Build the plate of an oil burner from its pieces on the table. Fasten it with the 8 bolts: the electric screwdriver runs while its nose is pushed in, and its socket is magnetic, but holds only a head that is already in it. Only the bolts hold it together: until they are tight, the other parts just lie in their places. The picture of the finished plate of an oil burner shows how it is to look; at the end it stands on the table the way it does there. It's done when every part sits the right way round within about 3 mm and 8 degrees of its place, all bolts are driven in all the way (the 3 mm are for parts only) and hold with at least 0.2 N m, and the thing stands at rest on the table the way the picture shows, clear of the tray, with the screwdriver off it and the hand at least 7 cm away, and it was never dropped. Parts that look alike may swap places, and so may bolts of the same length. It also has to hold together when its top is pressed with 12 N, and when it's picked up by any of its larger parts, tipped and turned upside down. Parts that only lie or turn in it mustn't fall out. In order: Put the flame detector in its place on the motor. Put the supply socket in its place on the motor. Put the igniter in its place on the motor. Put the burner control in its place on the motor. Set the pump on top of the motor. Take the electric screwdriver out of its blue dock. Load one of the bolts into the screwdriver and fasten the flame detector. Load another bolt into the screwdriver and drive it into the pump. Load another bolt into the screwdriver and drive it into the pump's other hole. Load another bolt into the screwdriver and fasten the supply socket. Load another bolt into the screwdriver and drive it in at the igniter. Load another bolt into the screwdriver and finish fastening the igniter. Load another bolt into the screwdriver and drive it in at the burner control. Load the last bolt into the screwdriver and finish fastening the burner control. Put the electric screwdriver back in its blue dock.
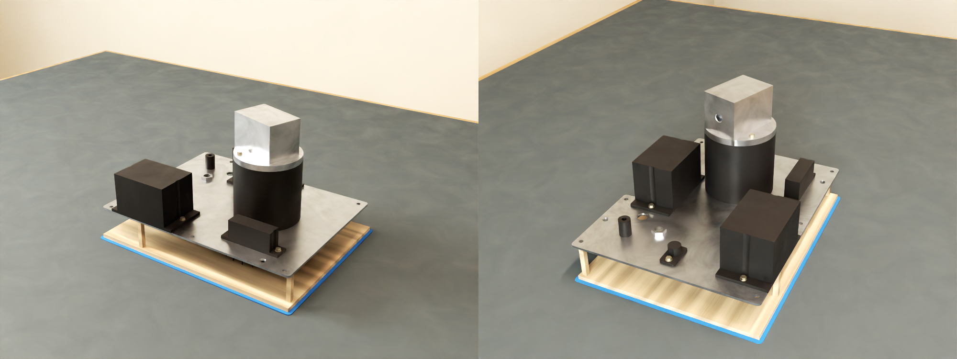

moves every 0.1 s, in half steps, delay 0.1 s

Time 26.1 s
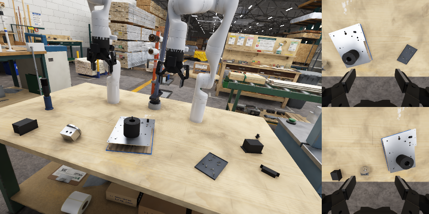C523 R432545447500600499596500471086e403454520 L515548425501600499596499471085e573452475

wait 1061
L502500501500498500460
L507502501500494500460
L516506503500488500460
L526510506500480500460
L535512508500474500480
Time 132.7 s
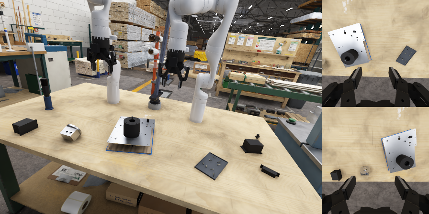C523 R432545447500600499596500471086e403454520 L517549426501600499597499478040e574452478

L545514508500468500500
L549516509500464500500
L550516512500462500500
L551518510500462500500
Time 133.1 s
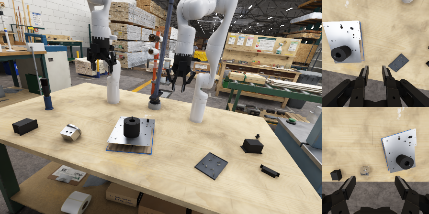C523 R432546447500600499596500471086e403454520 L526553427501600499600499502032e576450485

L551518510500462500500
L551516510500462500500
L551516510500462500500
L550518512500462500500
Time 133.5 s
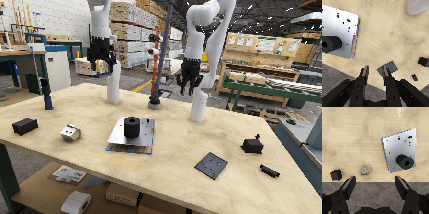C523 R432546447500600499596500471086e403454520 L538556430501600500595499531032e577449493

L550518512500462500500
L551516510499462502500
L551516510500462500500
L550518512500462500500
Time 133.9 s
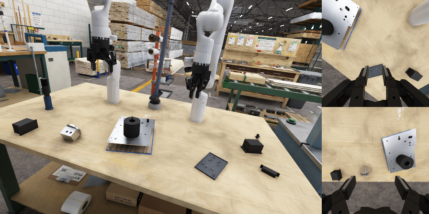C523 R432545447500600499596500471086e403454520 L548560432501600500582499557032e577449499

L550518512500462500500
L551518510498462499500
L551518510500464500500
L551518510500464500500
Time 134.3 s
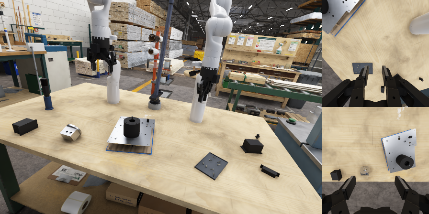C523 R432545447500600499596500471086e403454520 L559565434501600500562499578032e576449503

L551516510500462500500
L550516512500462500500
L550518512501462498500
L551518510500462497500
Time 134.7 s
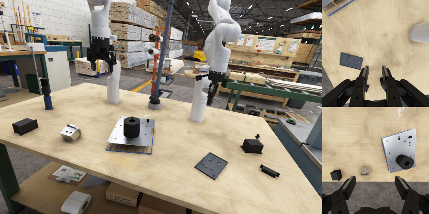C523 R432545447500600499596500471086e403454520 L570568436500600500538499593032e575449505

L551518510498462499500
L551516510500462500500
L550516512500462500500
L550518512500462500500
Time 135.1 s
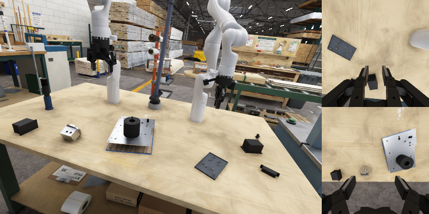C523 R432545447500600499596500471086e403454520 L581572438500600501510499600032e575449504

L550518512500462500500
L549516509498462499500
L550516512500462497500
L552518511501462498500
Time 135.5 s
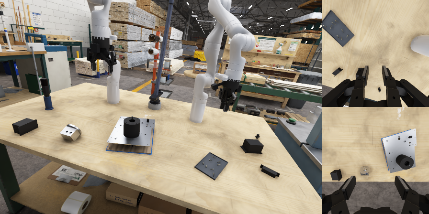C523 R432545447500600499596500471086e403454520 L592576440500600501481500598032e576449502

L551518510500464500500
L551516510500464500500
L550516512500462500500
L551518510500462497500
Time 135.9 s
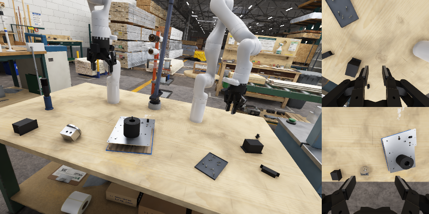C523 R432545447500600499596500471086e403454520 L604580443499600501454499589032e578449497

L550518512500462497500
L551518510500462500500
L549518509500462500500
L549518509498462499500
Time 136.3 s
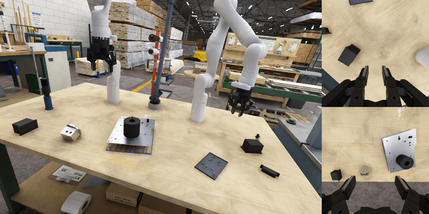C523 R432545447500600499596500471086e403454520 L615584445499600501430499572032e582450491

L551516510498462499500
L551516510501462498500
L551516510501462498500
L550518512500464500500
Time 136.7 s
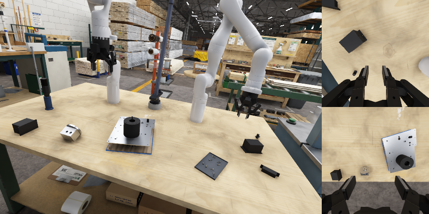C523 R432545447500600499596500471086e403454520 L626588447499600501413499549032e587451485

L552518511500462500500
L552518509500462500500
L551518510500462500500
L550516512500464497500e534510484
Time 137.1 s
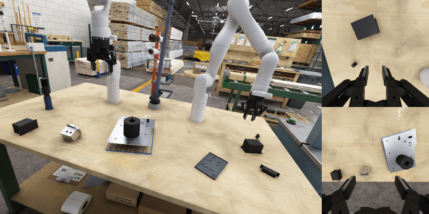C523 R432545447500600499596500471086e403454520 L638592449498600501402498522032e595453479

L548516511500462497500
L549516509498462499500
L551518510500462500500
L550520512500462500500
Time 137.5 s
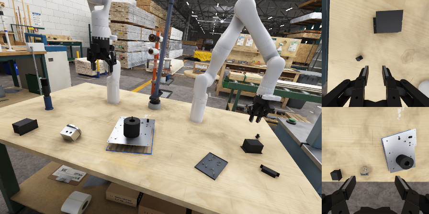C523 R432545447500600499596500471086e403454520 L649595452499600500400499493032e602456475

L548520511500464500500
L548522511500464500500
L542526508500468500500
L535532508501474498500
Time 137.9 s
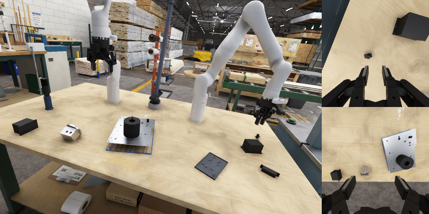C523 R432545447500600499596500471086e403454520 L659600454498600500406499466032e611460469

L522538505500484497500
L512538502498492499500
L504530501
L501518498
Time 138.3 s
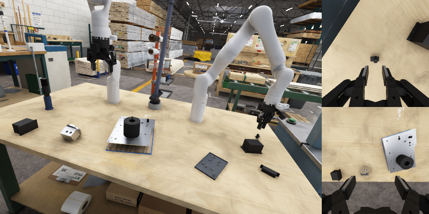C523 R432545447500600499596500471086e403454520 L664608455499600500410499456032e618465466

L500508500
hold
hold
hold
hold
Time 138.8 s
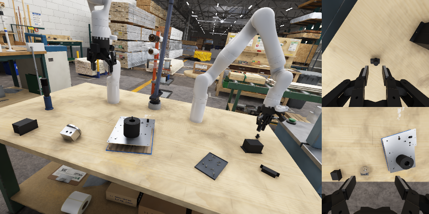C523 R432545447500600499596500471086e403454520 L664609455499600500410499456032e618465465

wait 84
L499506502
L497514500
L497526500
L498534499
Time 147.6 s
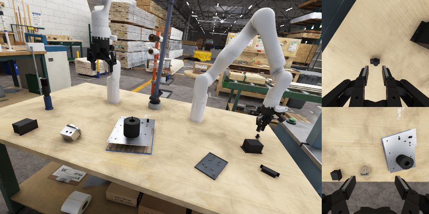C523 R432545447500600499596500471086e403454520 L663612455499600500410499456032e620466465

L497534500
L499528502
L500518500
L498512499
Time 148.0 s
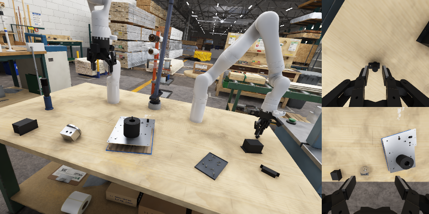C523 R432545447500600499596500471086e403454520 L663618456499600500410499456032e625469463

hold
hold
L500500500
L500500500500500500468
hold
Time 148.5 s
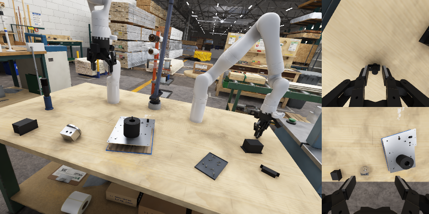C523 R432545447500600499596500471086e403454520 L663619455499600500410499456032e625470463

hold
hold
hold
hold
hold
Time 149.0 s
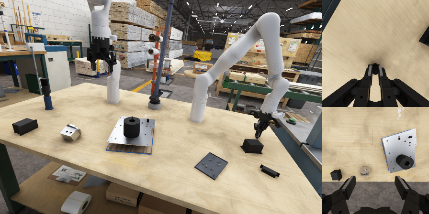C523 R432545447500600499596500471086e403454520 L663619455499600500410499456012e625470463

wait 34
R500500500500500500460
R501500498498502499460 L502492501
R503502497498506496460 L502480501
R507504495498512490500 L494462498502498501500
R510506490497518485462 L479450494503496505500
